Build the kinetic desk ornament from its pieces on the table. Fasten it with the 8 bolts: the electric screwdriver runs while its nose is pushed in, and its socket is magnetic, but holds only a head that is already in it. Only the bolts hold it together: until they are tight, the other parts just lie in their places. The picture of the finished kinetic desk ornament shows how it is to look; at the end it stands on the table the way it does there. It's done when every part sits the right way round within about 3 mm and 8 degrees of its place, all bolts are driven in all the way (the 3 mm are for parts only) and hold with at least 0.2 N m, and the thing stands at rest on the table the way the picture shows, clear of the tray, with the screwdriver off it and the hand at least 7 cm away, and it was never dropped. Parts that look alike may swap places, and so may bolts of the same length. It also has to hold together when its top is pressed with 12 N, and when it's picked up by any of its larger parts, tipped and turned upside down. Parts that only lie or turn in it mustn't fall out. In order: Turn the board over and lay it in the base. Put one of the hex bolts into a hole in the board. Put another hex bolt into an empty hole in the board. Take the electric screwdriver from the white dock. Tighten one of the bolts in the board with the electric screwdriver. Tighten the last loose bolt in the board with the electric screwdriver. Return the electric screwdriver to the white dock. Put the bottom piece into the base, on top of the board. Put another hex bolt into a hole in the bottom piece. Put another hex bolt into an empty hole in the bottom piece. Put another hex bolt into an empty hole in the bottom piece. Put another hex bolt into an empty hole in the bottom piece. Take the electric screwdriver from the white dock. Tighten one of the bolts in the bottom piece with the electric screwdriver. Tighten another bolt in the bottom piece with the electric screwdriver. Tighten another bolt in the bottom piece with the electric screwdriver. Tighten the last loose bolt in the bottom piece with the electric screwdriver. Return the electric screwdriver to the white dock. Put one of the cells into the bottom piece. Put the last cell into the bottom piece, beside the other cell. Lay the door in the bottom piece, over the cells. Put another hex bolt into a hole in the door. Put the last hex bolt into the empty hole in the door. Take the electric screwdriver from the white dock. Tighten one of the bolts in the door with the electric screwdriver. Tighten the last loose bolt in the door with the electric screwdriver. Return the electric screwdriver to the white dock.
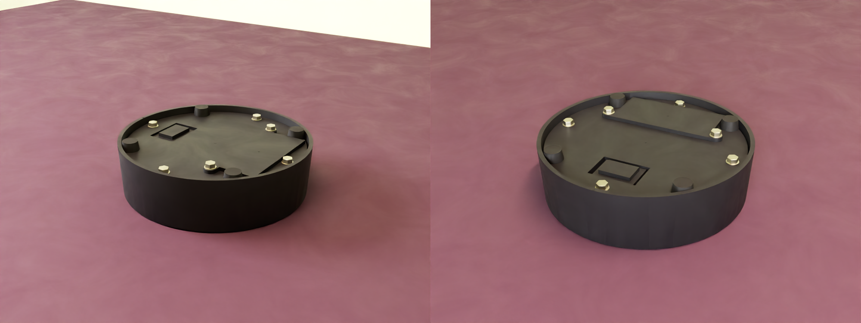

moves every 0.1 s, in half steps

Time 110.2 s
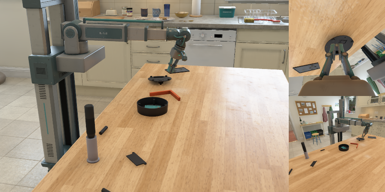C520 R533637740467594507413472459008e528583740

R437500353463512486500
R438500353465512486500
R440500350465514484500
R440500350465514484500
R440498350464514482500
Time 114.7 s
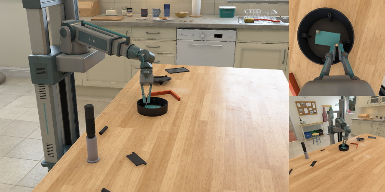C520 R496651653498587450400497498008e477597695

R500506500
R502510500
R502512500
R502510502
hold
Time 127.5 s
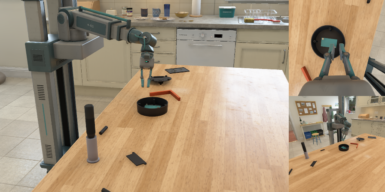C520 R495629648492587452400492501014e479575690

B500454499
B501445499
B501438499
B500433499
B500431499
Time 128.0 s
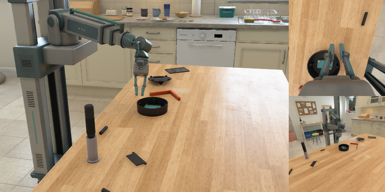C520 R487629618492588452400492501014e472575662

B501432499
B501434499
B501439499
B501446499
B501456500
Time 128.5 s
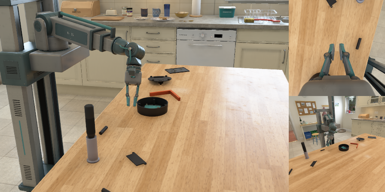C520 R480629587492588453400492502014e465575630

B500467500
B500479500
B500491499
hold
hold
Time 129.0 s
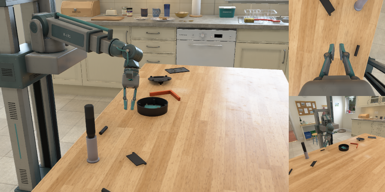C520 R478629580492588452400492502014e462575621

hold
hold
hold
hold
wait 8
R500490500
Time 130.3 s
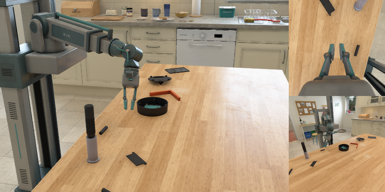C520 R478629580492588452400492502014e462575621

R500470500
R497442494502500500504
R493412483504500499500
R482392467508500499509
R470382449514500497500
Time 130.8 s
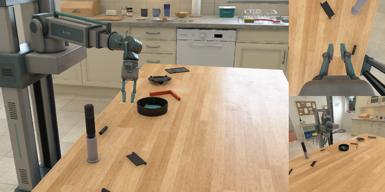C520 R477618578492588454400492502025e461566619

R457388431520500498507
R444402415524498498500
R435420402528498497509
R431438391530498497500
R428454383532498496510
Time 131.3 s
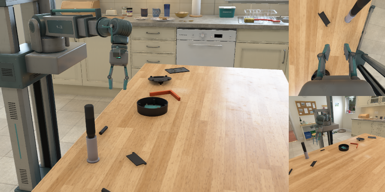C520 R467600563494595468400494500042e453548599

R427466379532498496500
R425478378531498494500
R421484378533498494500
R422498382531498494500
R427520391530498497500
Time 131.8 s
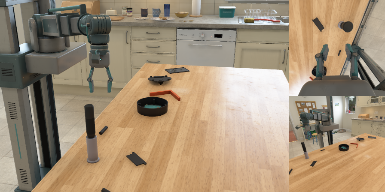C520 R453595540498599489400498498051e442542568

R439544413524498498500
R461566444
R479578471
R490586490
R497586496
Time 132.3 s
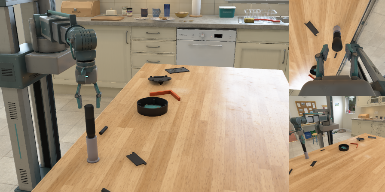C520 R445606529499600500400499496051e435551552

R500586500
R502578500
R502564500
R502544500
R502526500
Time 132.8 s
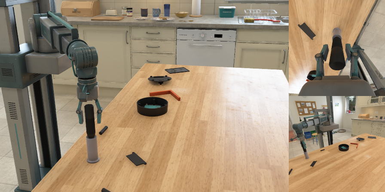C520 R445620529499600500400499496051e435563551

hold
hold
hold
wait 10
R500500500500500500460
R500500500500500500460
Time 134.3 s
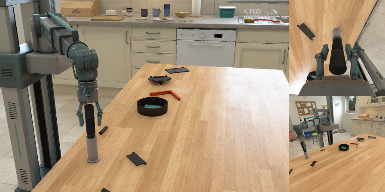C520 R446622529499600500400499496051e436564551

R500500500500500500460
R500500500500500500460
R502500500500500500490
R502500500500500500490
R500500500500500500490
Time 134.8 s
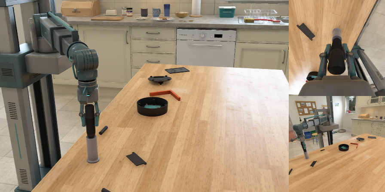C520 R445622529499600500400499497033e436564551

R500494500
R500488498500500498500
R500472498
R500456500
R500456500
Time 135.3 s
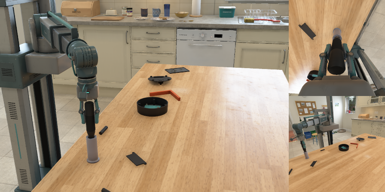C520 R445618529499600499400499496033e435562551

hold
hold
hold
hold
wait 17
R500484502
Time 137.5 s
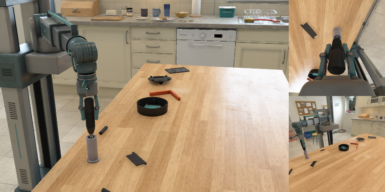C520 R446615529499600499400499497033e435559551

R498462502
R498430502
R498402500
R503384508
R511380516
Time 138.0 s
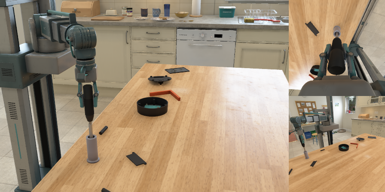C520 R445601529499600499400499497033e435548552

R526400544502500500500
R545428577
R560458607504500497500
R568476626
R571488633
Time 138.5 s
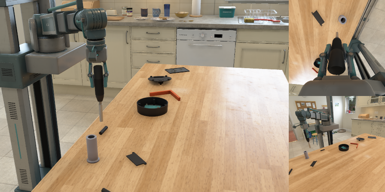C520 R455589545500600501400500497033e441537564

R573494635501500496500
R577498634503500495500
R577500634
R579502634503500495500
R579502632
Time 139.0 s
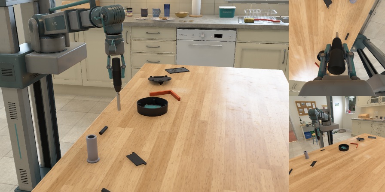C520 R469589570502600502400502497033e451537586

R577500632
R575496633503500495500
R573496633
R573498631
R574502629504500497500
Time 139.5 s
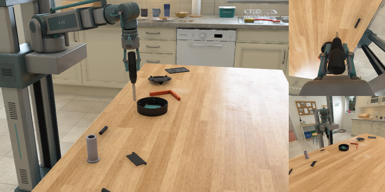C520 R484589595504600502400504497033e461537607

R574506627
R572510625503500495500
R569514624
R567520620503500495500
R566526616
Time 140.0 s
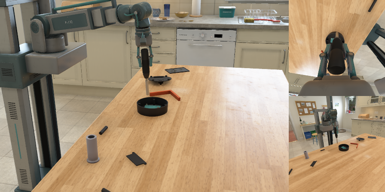C520 R497592618506600504400506497033e471540626

R563538609
R557550599502500498500
R546566583502500498500
R536580565
R524584542
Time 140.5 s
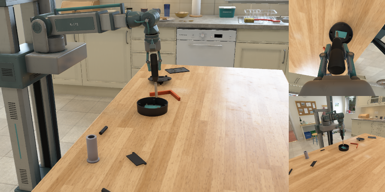C520 R507604635507600504400507497033e479548640

R513578526502500498500
R504562511
R501546506
R500528502
R500514500
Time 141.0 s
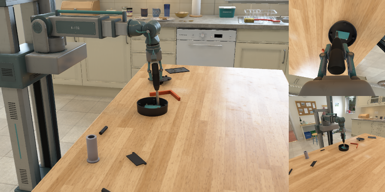C520 R508614638508600505400508497033e480558643

hold
hold
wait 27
R500502500
R500506500
R498508500
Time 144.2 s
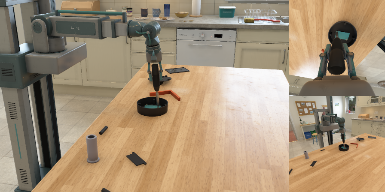C520 R508615637508600505400508497033e480559643

R498508500
R498506500
R500506500
R500506500
R500506500
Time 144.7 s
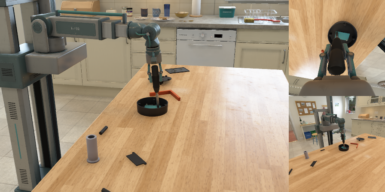C520 R508617637508600505400508497033e480560643

hold
hold
hold
hold
hold
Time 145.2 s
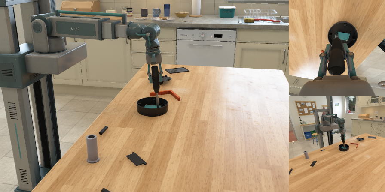C520 R508617637508600505400509497033e480561643

hold
hold
R505504503499500504500
R512510508496500509500
R516514511492500512500
R521518512490500514500
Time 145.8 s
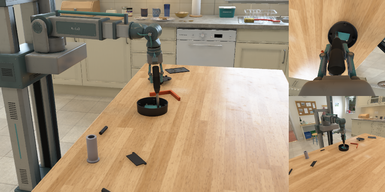C520 R509618638506600503400506497033e482561644

R516518511492500512500
R511518506
R507520503497500505500
hold
hold
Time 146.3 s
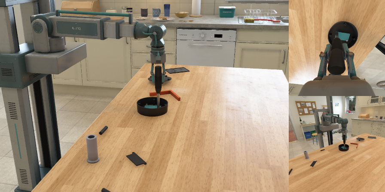C520 R511618640501600499400501497033e487561647

R500520500
hold
R500520500
hold
R500520498
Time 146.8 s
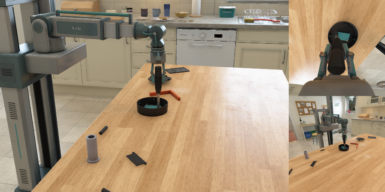C520 R511619640501600499400501497033e487562647

R500522498
hold
hold
hold
R500522500
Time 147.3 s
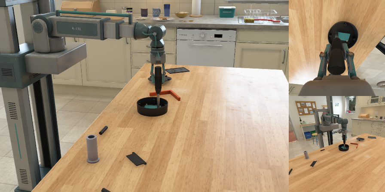C520 R511619640501600499400501497033e487562647

hold
R500522500
hold
hold
hold
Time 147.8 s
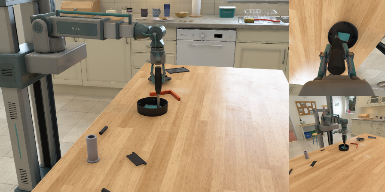C520 R511619640501600499400501497033e487562647

hold
hold
hold
hold
hold
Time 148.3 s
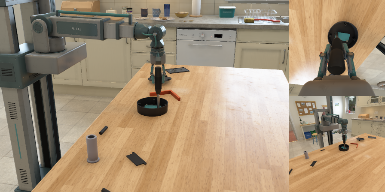C520 R511619640501600499400501497033e487562647

hold
hold
hold
hold
hold
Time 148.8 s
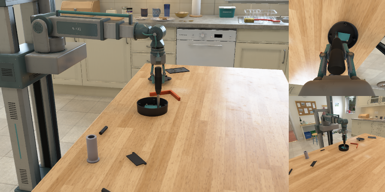C520 R511619640501600499400501497033e487562647

hold
hold
hold
hold
hold
